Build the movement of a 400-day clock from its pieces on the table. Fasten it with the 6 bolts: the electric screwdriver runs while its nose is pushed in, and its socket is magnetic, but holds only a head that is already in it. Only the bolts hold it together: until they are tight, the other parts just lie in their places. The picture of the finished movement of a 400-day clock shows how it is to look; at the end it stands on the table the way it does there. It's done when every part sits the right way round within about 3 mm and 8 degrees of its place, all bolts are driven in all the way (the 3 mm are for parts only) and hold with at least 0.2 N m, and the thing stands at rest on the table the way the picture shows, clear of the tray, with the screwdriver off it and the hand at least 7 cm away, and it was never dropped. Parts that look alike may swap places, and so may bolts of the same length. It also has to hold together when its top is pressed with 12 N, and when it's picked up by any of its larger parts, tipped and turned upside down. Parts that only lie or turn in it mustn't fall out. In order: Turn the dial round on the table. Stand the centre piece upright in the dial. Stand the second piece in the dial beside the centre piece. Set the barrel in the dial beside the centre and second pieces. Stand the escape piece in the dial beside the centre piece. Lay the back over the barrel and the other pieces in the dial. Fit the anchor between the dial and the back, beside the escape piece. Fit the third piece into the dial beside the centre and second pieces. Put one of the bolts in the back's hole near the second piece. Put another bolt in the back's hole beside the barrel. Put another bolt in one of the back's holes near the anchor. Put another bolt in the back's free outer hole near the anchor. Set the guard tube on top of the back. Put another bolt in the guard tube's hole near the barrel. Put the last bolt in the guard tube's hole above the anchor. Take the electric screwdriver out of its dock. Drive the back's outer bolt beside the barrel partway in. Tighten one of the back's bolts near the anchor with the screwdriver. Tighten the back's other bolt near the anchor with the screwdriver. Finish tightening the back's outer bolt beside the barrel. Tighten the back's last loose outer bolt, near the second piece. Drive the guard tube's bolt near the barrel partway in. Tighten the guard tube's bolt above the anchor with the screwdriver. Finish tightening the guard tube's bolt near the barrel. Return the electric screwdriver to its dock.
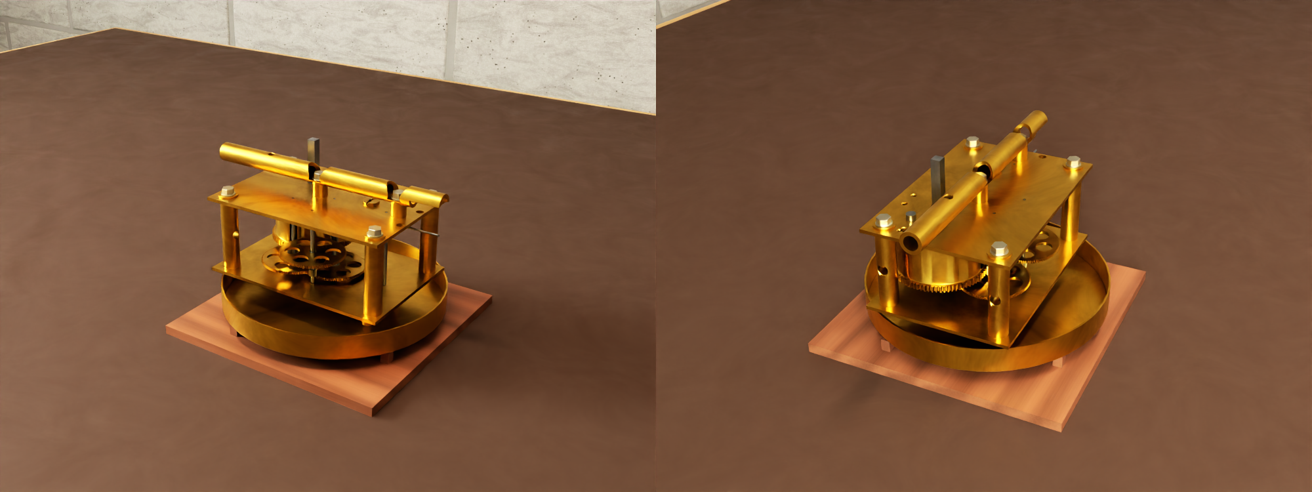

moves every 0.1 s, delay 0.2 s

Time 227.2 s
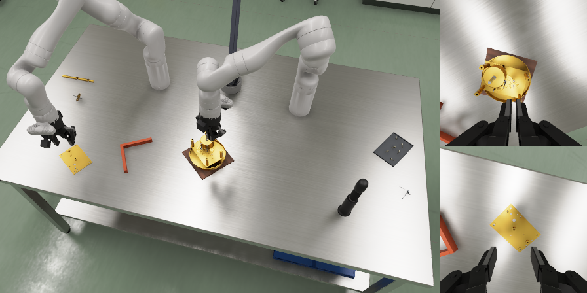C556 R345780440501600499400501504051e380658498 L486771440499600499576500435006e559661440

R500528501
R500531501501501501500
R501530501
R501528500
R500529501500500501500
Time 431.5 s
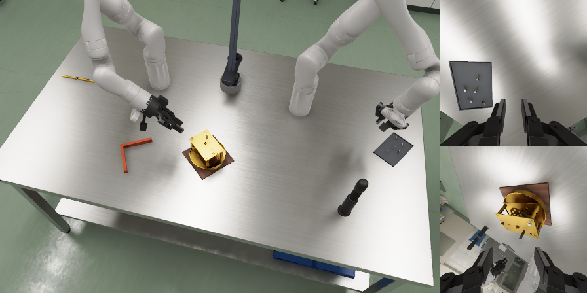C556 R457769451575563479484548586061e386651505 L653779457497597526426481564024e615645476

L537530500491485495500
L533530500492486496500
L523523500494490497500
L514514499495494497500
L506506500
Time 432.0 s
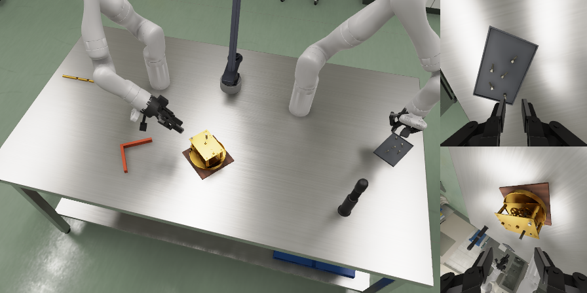C556 R457769451575563479484548586061e386651505 L673793459501599512410496543024e630652475

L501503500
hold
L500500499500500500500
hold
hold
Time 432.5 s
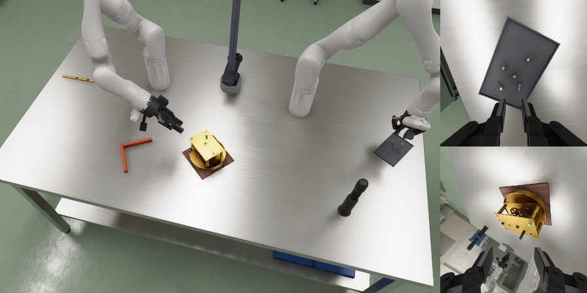C556 R457769451575563479484548586061e386651505 L677797459503600508408500538024e633654475

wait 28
L499499500500499500500
L499498500500495500500
L499496499499490500500
L500495499499486500500
L499494498499483500500
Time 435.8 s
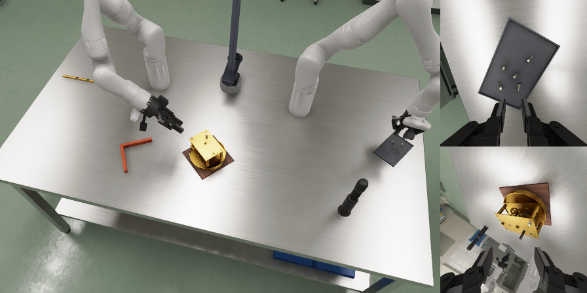C556 R457769451575563479484548586061e386651505 L676796459502600508406500534024e633654475

L498495498499482500500
L499495498499482500500
L499494498499481500500
L499493498499481500500
L498494498499481500500
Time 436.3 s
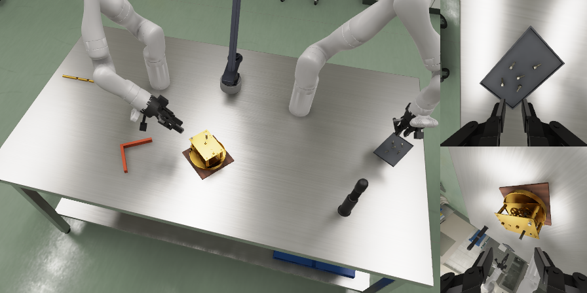C556 R457769451575563479484548586061e386651505 L676793458500600506400500503024e630653474

L498495497500481500500
L497495497500481500500
L497495496500482500500
L497495496499482500500
L497496495499482500500
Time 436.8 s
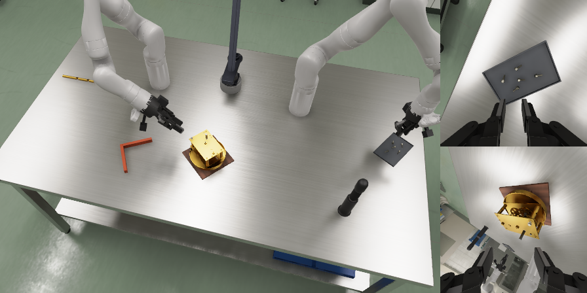C556 R457769451575563479484548586061e386651505 L675790456499600505405500469024e627652472

L497497496500482500500
L496498496500483500500
L496499495500483500500
L496500495500482501500
L496501495499482501500
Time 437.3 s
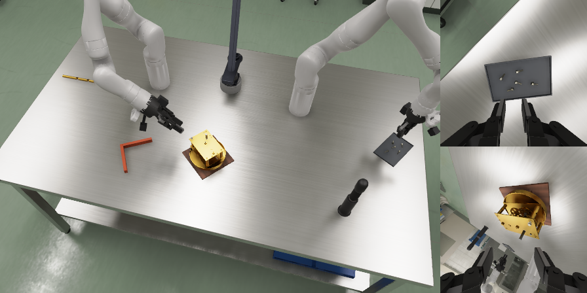C556 R457769451575563479484548586061e386651505 L674788454497600503420500440024e624651469

L497502496500482501500
L497502495500482500500
L497503495500482500500
L497503497500482500500
L496504496500482501500
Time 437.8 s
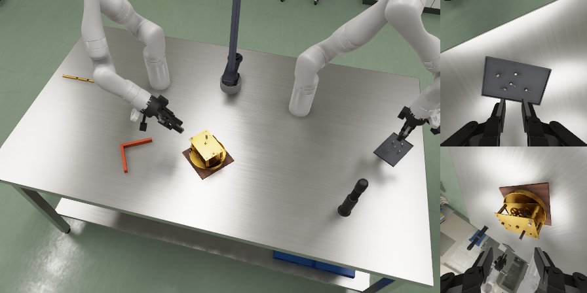C556 R457769451575563479484548586061e386651505 L672789452496600501444499417024e622652465

L497505496500482501500
L497506497500482501500
L498506498500481501500
L498506497500481501500
L498506497500481501500
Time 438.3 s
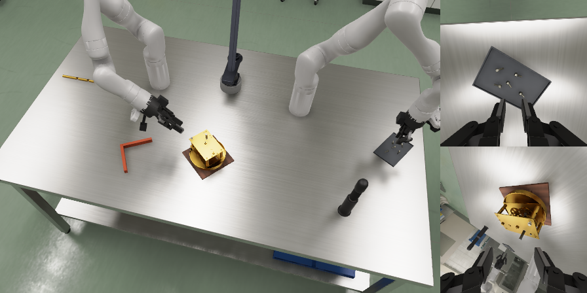C556 R457769451575563479484548586061e386651505 L670792450494600500475498403024e622654461

L498506498500481501500
L499506499501482501500
L499506499501482501500
L499506498500483501500
L499506499500485501500
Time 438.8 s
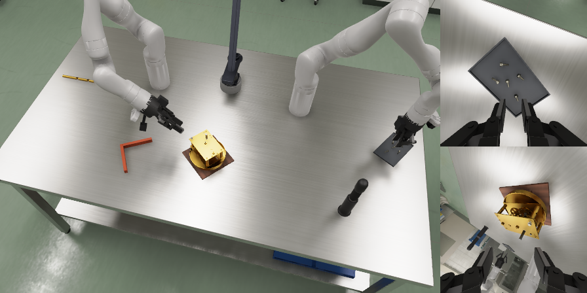C556 R457769451575563479484548586061e386651505 L670795449493600498509499400024e622656457

L500504499500490500500
L500502500500494500500
hold
L500500500
hold
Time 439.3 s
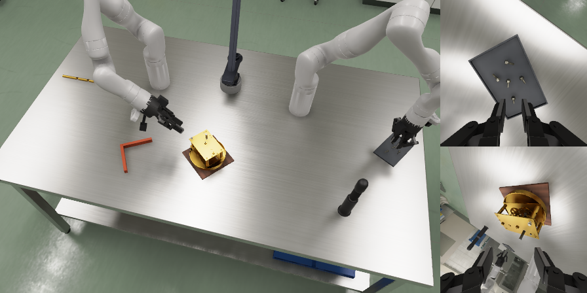C556 R457769451575563479484548586061e386651505 L669797449492600497529499404024e623658454

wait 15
L500501500500500500489
L500504500500499500500
L499509501500497500500
L499513501500496500500
L499516501500495500500
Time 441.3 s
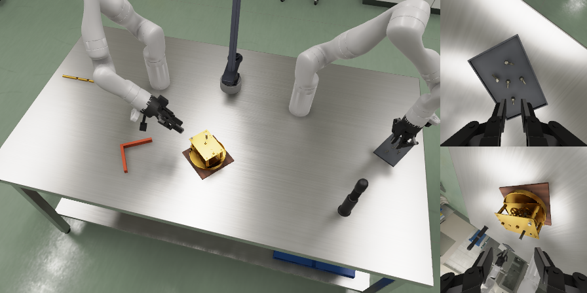C556 R457769451575563479484548586061e386651505 L669798449492600497530499405013e623659454

L499515500500496500500
L498514500
L499510500
L500506500
L500502500
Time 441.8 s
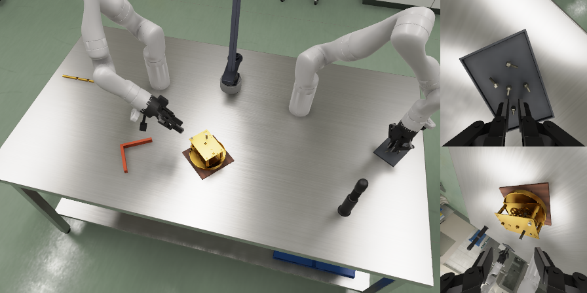C556 R457769451575563479484548586061e386651505 L669805449492600496535499406013e627662451

hold
L500501500
hold
hold
hold
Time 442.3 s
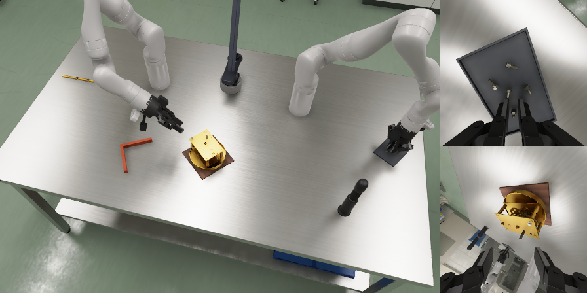C556 R457769451575563479484548586061e386651505 L669807449492600496535499406013e628663451

hold
L500500500500500500487
hold
hold
hold
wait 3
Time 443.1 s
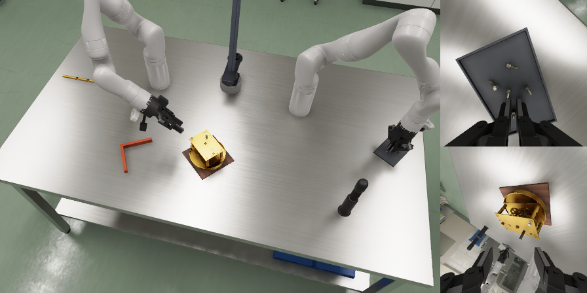C556 R457769451575563479484548586061e386651505 L669807449492600496535499406007e628663451

hold
hold
Le502498504
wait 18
L500495500
L500489500
L497480502500498501500
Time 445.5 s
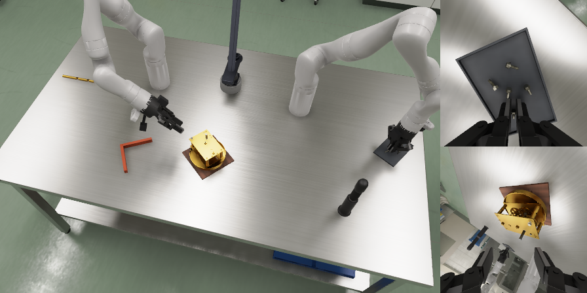C556 R457769451575563479484548586061e386651505 L669807449492600496535499406007e628663452

L493474505501495502500
L487467508503491504500
L481464512504488507500
L476463514505485508500
L473464515505484508500
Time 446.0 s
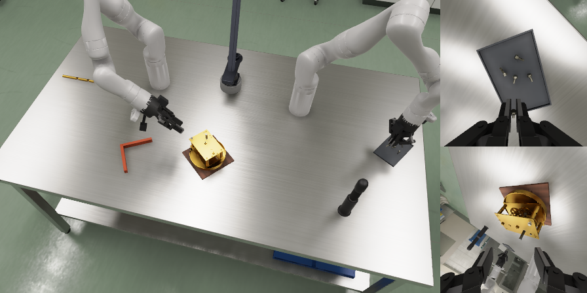C556 R457769451575563479484548586061e386651505 L666796451490599497542501409007e621657455

L471467512506485508500
L472471511506487508500
L469473510506487508500
L466473512506485508500
L462473513507485508500
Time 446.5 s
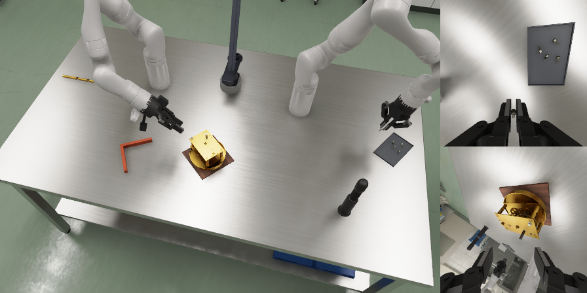C556 R457769451575563479484548586061e386651505 L652778458478598500563514424007e609649461

L460474512508485508500
L457476511509485508500
L455478510509484508500
L454480510510485508500
L454481510510485508500
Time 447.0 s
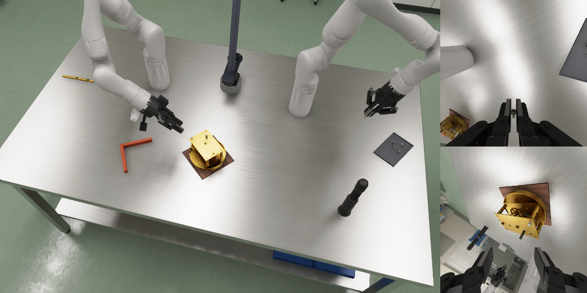C556 R457769451575563479484548586061e386651505 L632764463465594504578531446007e597643470

L453483508510486507500
L453485507510486507500
L455487506511487507500
L456489506510487507500
L456490506510488506500
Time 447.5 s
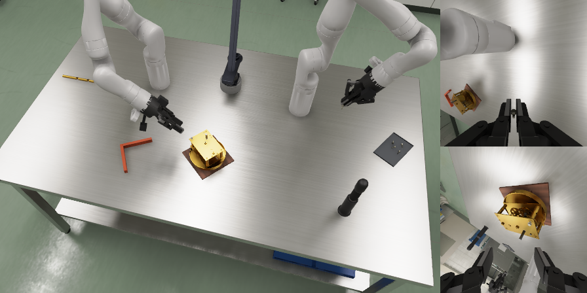C556 R457769451575563479484548586061e386651505 L608754468453588508584548476007e587638483

L456491505510488506500
L456492504511488506500
L455494504511488506500
L457495504511488505500
L460496503510490505500
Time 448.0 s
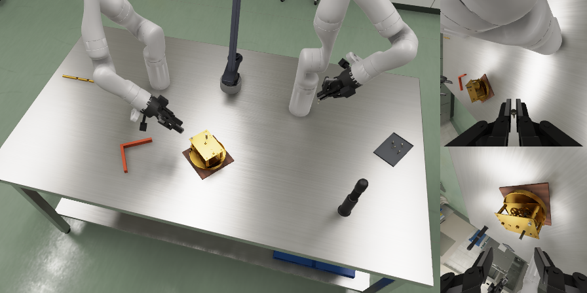C556 R457769451575563479484548586061e386651505 L585749470442580512581558505007e583636495

L460497502510490505500
L457498502511489505500
L454499502512489505500
L452501501513489505500
L451502500514489505500
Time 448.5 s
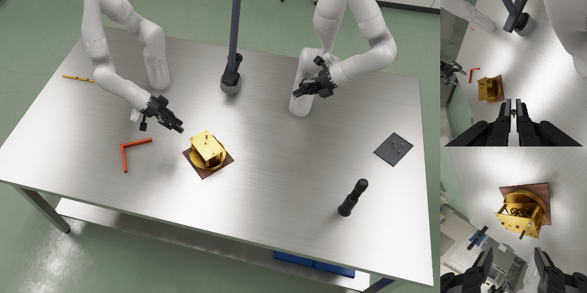C556 R457769451575563479484548586061e386651505 L563748472433572515573561532007e583635502

L450504499514488505500
L458504499512490505500
L473504499508493504500
L485503498504496502500e491502486
L489502499503497501500
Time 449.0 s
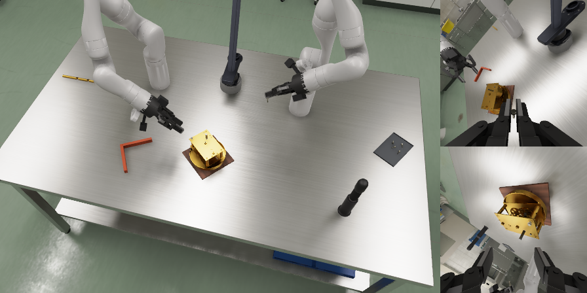C556 R457769451575563479484548586061e386651505 L538749472424562519560554559007e580636496

L490502498503497501500
L490502499503498501500
L490502499503498501500
L490502499503498501500e500501491
L490502499503498501500e507501493
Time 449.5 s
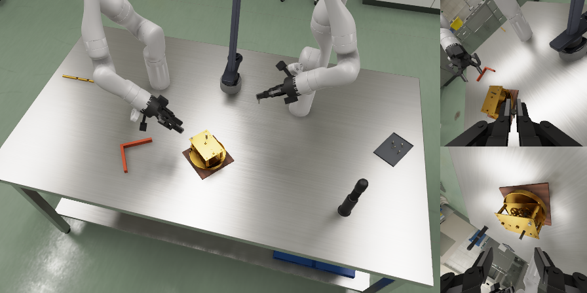C556 R457769451575563479484548586061e386651505 L531750471422559519555551566007e577636490

L490502499503498501500e512500495
L491502499503498501500e514501495
L492501499503498501500e515501495
L493501499503498501500e515501495
L493502499502498501500e515501494
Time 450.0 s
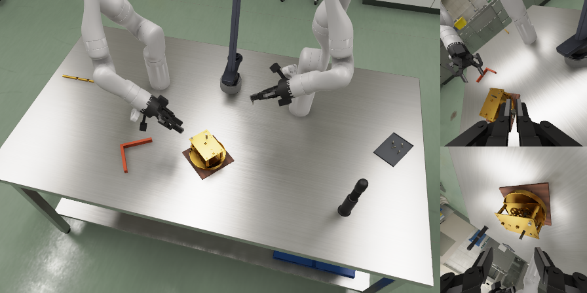C556 R457769451575563479484548586061e386651505 L526751471420557520552548571007e580637487

L492502499502498501500e516502493
L492502499503498501500e517502493
L492501499503498501500e517503492
L492501499502498501500e519503492
L492502499502499501500e520504490
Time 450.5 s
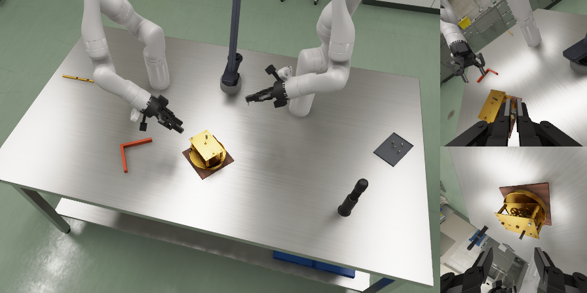C556 R457769451575563479484548586061e386651505 L521752470419554520549545575007e588638483

L493502499503499501500e522506489
L488502498504498501500e522508483
L487502497504497502500
L492501498
hold
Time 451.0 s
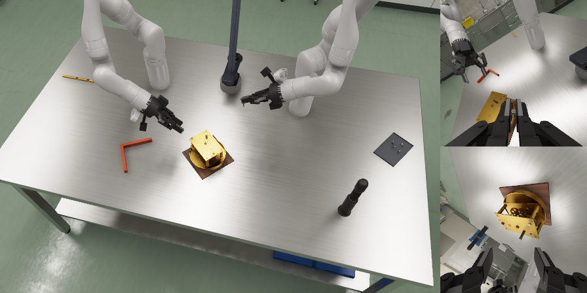C556 R457769451575563479484548586061e386651505 L517753469417552521546541578007e599641477

hold
hold
hold
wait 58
L499500500501500500500
L493500496503499502500
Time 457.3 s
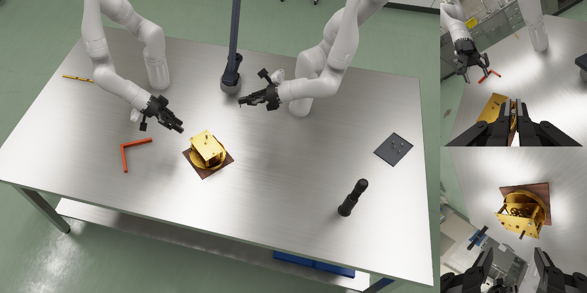C556 R457769451575563479484548586061e386651505 L515754469416550521544541580007e600642474

L486500491505498504500
L477500487509497506500
L470502484511496507500
L467508483513495507500
L467513486514494506500
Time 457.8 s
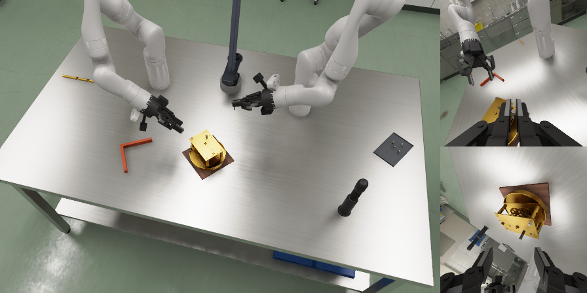C556 R457769451575563479484548586061e386651505 L507754465413543523539535585007e602646463

L468519489515494503500
L468524492515495501500e486546446
L470529496515495500500
L472531501514495499500
L478531503511496497500
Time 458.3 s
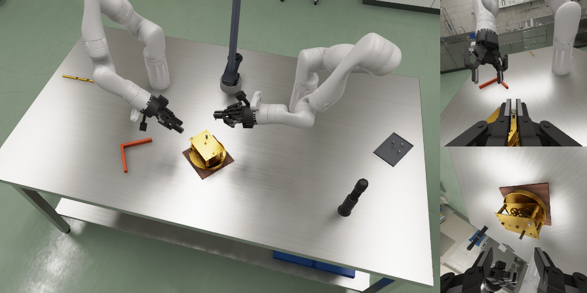C556 R457769451575563479484548586061e386651505 L490763458408530525530514594007e599668432

L485528503508498497500
L493523501
L498518500
L500513500
L500509500
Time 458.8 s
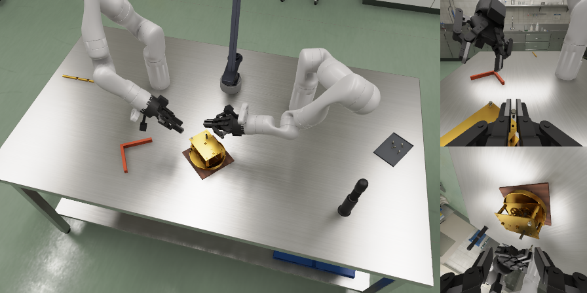C556 R457769451575563479484548586061e386651505 L482777459408529525526499597007e589688415

L500506500
L500503500
hold
hold
hold
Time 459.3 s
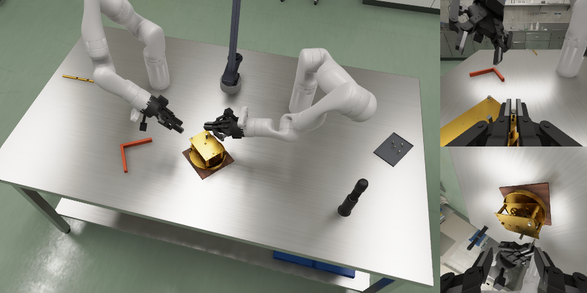C556 R457769451575563479484548586061e386651505 L482781459408529525526499597007e588693412

hold
hold
hold
hold
L500500500501500500500
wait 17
L500500500499500500500
hold
hold
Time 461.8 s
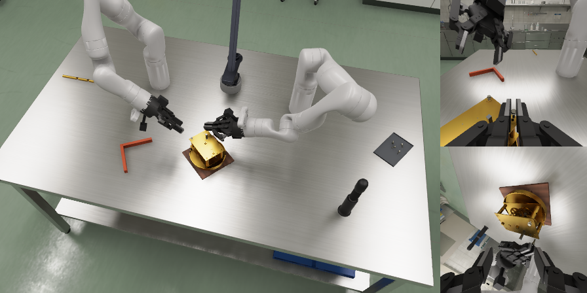C556 R457769451575563479484548586061e386651505 L482781459408529525526498597007e588693412

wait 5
L500501499
L500502499
L500503499
hold
L500501500
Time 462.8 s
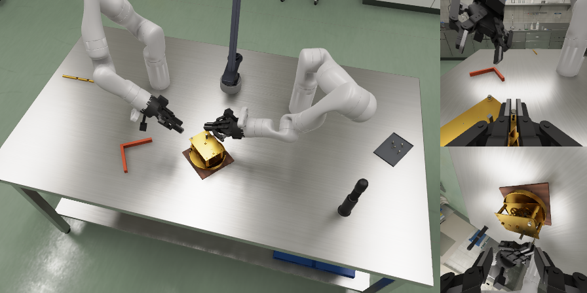C556 R457769451575563479484548586061e386651505 L482781459408529525526499597007e588693412

hold
hold
L500500500
hold
hold
Le490496502
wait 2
L500500499500499500500
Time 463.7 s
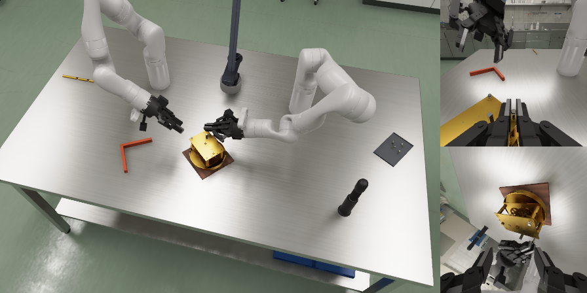C556 R457769451575563479484548586061e386651505 L482782459408529525526499597007e586693412

hold
hold
L500501500
L500503500500501500500
L500504500
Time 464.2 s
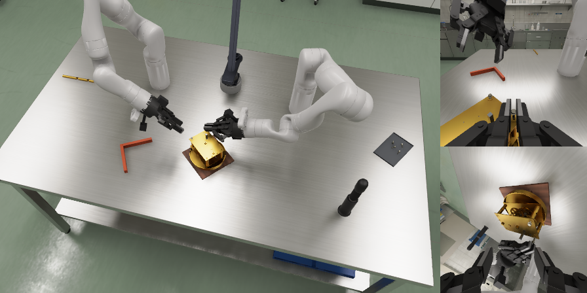C556 R457769451575563479484548586061e386651505 L482782459408529525525499597007e585693412

hold
hold
L500500501
hold
hold
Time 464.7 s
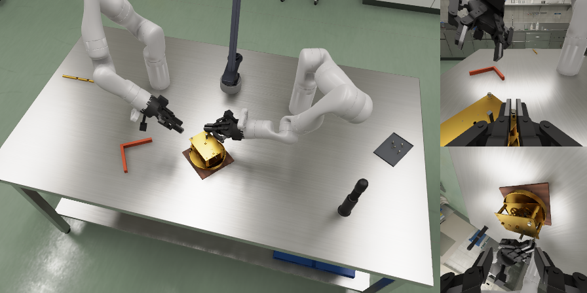C556 R457769451575563479484548586061e386651505 L482783459408529525526499596007e585694411

L500501500
L500502500
L500503499
hold
L500500500500500500515
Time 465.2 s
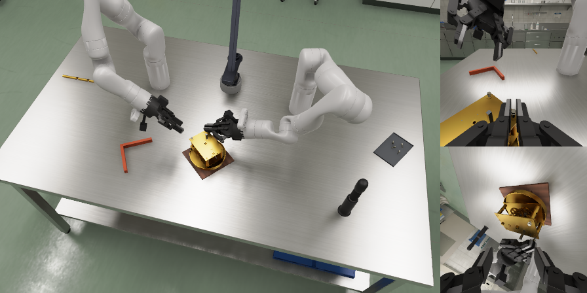C556 R457769451575563479484548586061e386651505 L482783459408529525526499596007e585694411

L500500500500500500506
hold
hold
hold
hold
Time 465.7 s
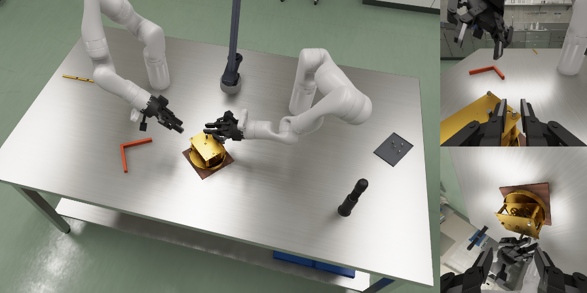C556 R457769451575563479484548586061e386651505 L482784459408529525526499596012e585695411

hold
hold
hold
hold
hold
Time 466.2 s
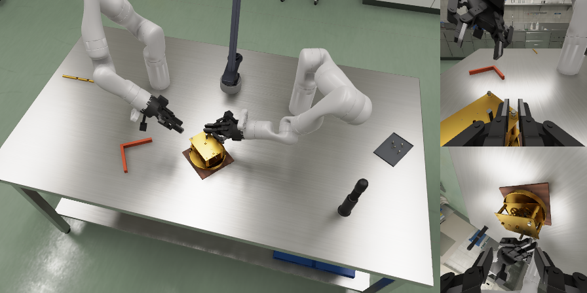C556 R457769451575563479484548586061e386651505 L482784459408529525526499596013e585695411

Le489494503
hold
hold
hold
hold
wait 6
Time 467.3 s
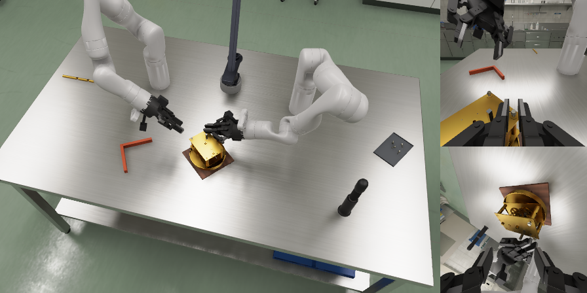C556 R457769451575563479484548586061e386651505 L482784459408529526526499596013e582693412

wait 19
L500498500
L500494500
L502488500
L505483500499500499511
L514484500496501498500
L524489500494502497500
L538498500491502495500
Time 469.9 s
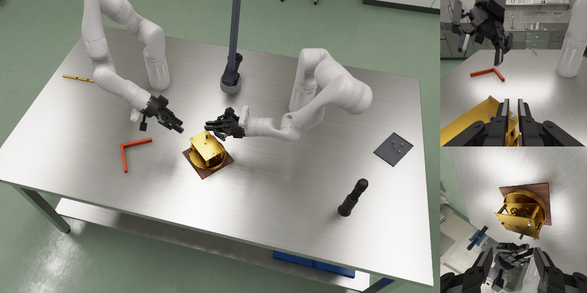C556 R457769451575563479484548586061e386651505 L483778459408530525526500596018e584688415

L548503499489503494500
L554506499488504493500
L555507499487504493500
L555507500487505492500
L555507500488505492500
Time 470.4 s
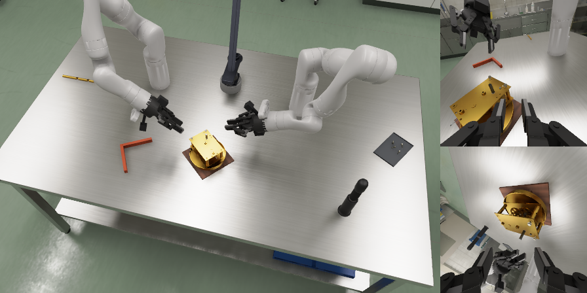C556 R457769451575563479484548586061e386651505 L506778459413544523531514594024e596672427

L556507499488506492500e521475535
L556507499488507492500
L552507499489506492500
L547506499491506492500
L547506499491507492500
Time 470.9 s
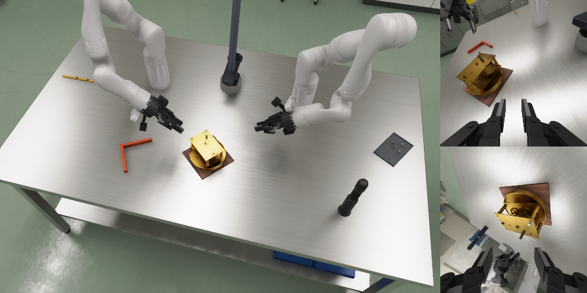C556 R457769451575563479484548586061e386651505 L535781459422559518542530585024e609659445

L551507499490507492500e506486526
L554508499490508491500
L555507499490508491500
L556507499490508491500
L556507499491509491500e505493519
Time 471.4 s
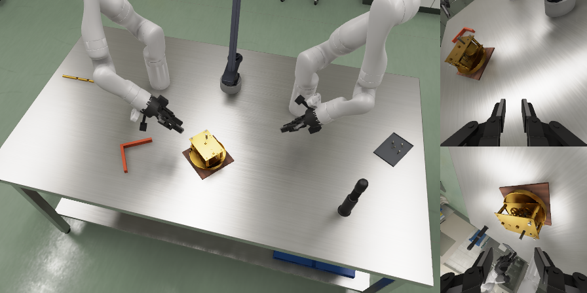C556 R457769451575563479484548586061e386651505 L561784459433573514556538574024e612651459

L557507499491509490500
L557507499491509490500
L557506499491509490500
L557506498492510490500
L553506498493509491500e508500509
